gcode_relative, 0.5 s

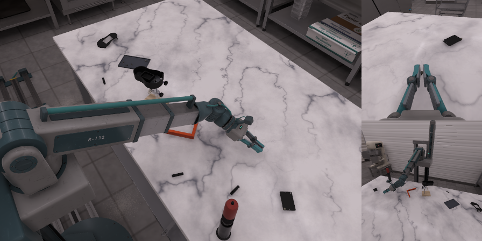R 745 -199 60, 42 -77 -48, -89 -44 -6, 6. Base. Camera 141 -568 972, 36 54 -76, 83 -56 0

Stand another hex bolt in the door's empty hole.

G91 G1 X-6.9 Y-111.8 Z-9.0 A-8.8 B2.8 C-2.6 S0.0
